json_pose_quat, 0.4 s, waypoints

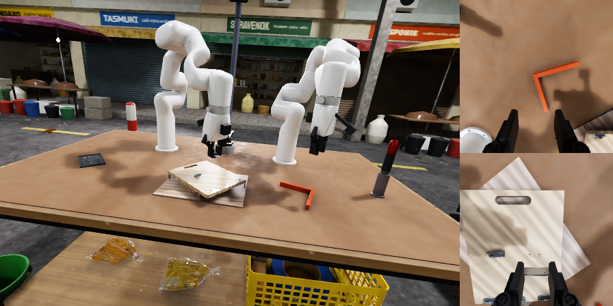R 396 7 136, -11 -6 -99, -78 62 5, 31. L 401 382 190, 0 0 -100, 79 -61 0, 46. Camera 1171 141 391, -94 -9 -32, -12 99 7
{"right": {"position": [0.396, 0.007, 0.136], "rotation": [0.064, 0.436, -0.897, 0.005], "gripper": 0.031}, "left": {"position": [0.401, 0.382, 0.190], "rotation": [0.001, -0.898, -0.440, 0.000], "gripper": 0.046}}

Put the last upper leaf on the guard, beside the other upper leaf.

{"right": {"position": [0.396, 0.008, 0.116], "gripper": 0.020}}
